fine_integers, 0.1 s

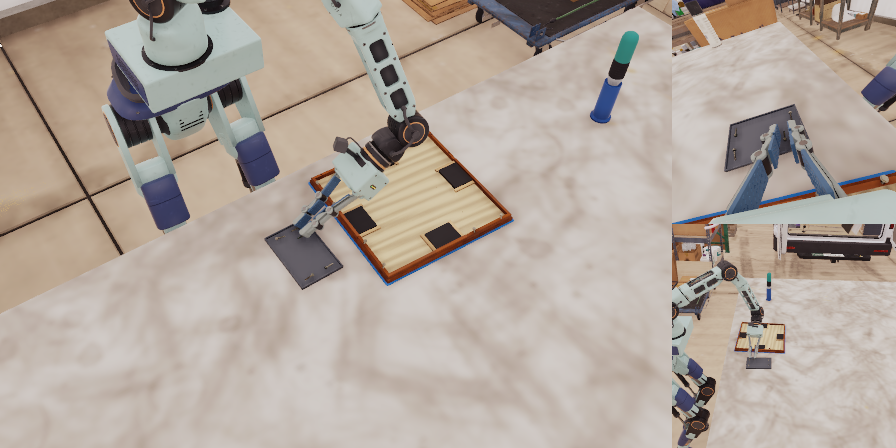R 450 46 35, -7 -82 -57, -100 8 0, 16. Base. Camera 1208 -375 1099, -53 34 -78, 56 83 -1
45044,4625,3523,15665,-16934,8124,1583,0,0,0

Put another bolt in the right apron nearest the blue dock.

45198,4646,3023,15580,-16991,8080,814,0,-12,0
